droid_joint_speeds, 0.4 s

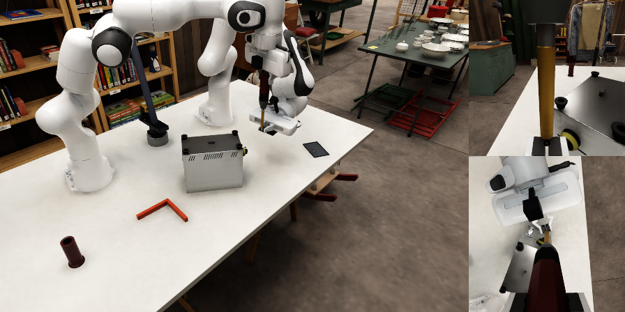R joints 29 28 26 67 -12 87 -25, 531 143 434, 0 0 -100, 98 -21 0, 33. L joints -14 15 16 138 92 80 28, 529 151 228, 8 -99 -6, -100 -8 0, 3. Camera 1175 -676 847, -57 58 -58, 72 70 0

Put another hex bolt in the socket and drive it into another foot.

[0.00, 0.01, 0.00, -0.03, 0.00, 0.03, 0.00, 0.70, 0.00, 0.00, 0.00, 0.00, 0.00, 0.00, 0.00, 0.94]
